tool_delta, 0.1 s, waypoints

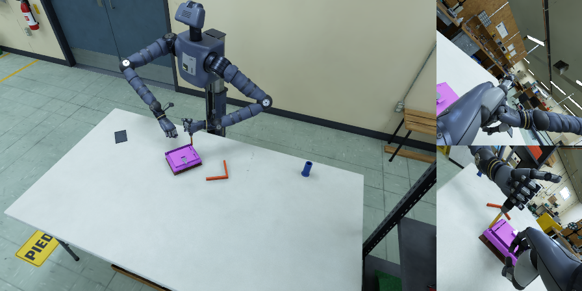R -284 1183 1235, 14 97 -18, 64 -23 -73, 2, tips 17 35 106, 18 60 108, 6 43 74, -10 41 66, -22 39 60. L -221 1045 1244, -87 -8 48, 48 6 88, 0, tips 65 -95 80, 22 -32 65, 5 -29 62, -11 -28 62, -28 -38 71. Base. Camera 2042, 0 71 70, 100 0 0

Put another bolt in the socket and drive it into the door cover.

R500500500500500500501t500501499i500500500m500500500r500500500l500500498 L495499501500499500500t498499500i500497497m501496496r500498496l500500499 B500500500
